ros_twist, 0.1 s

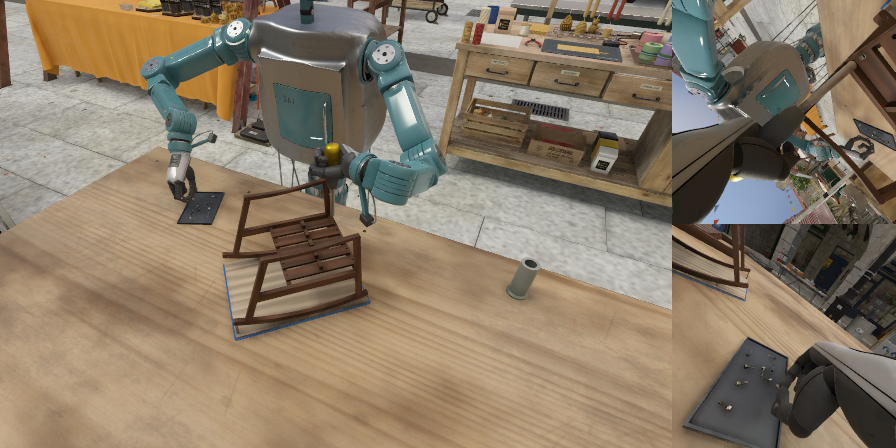R 495 -184 17, 1 18 -98, 97 23 5, 0, tips 18 40 106, 19 54 107, 7 44 69. L 500 218 266, 29 -95 -10, 96 29 5, 0, tips 36 -63 103, 20 -35 71, 6 -35 70. Base. Camera 1086 590 678, -68 -34 -65, -46 89 1

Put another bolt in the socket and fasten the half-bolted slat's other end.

right_twist: {linear: {x: 0.000, y: 0.000, z: 0.000}, angular: {x: 0.00, y: 0.00, z: 0.00}}
right_gripper: {position: 0.000}
right_thumb: {thumb_x: 0.000, thumb_y: 0.000, thumb_z: 0.000}
right_index: {index_x: 0.000, index_y: 0.000, index_z: 0.000}
right_middle: {middle_x: 0.000, middle_y: 0.000, middle_z: 0.000}
left_twist: {linear: {x: 0.000, y: 0.000, z: 0.000}, angular: {x: 0.00, y: 0.00, z: 0.00}}
left_gripper: {position: 0.000}
left_thumb: {thumb_x: 0.000, thumb_y: 0.000, thumb_z: 0.000}
left_index: {index_x: 0.000, index_y: 0.000, index_z: 0.000}
left_middle: {middle_x: 0.000, middle_y: 0.000, middle_z: 0.000}
cmd_vel: {linear: {x: 0.000, y: 0.000}, angular: {z: 0.00}}
